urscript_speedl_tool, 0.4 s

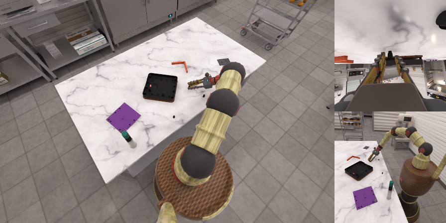R 193 951 764, -85 51 16, -18 0 -98, 30. Base. Camera 983, 0 88 48, 100 0 0

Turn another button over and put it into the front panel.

speedl(in_tool([-0.002, 0.000, 0.005, -0.01, 0.72, 0.00]), a=5)
rq_move(196)
set_base([0.000, 0.000, 0.000])
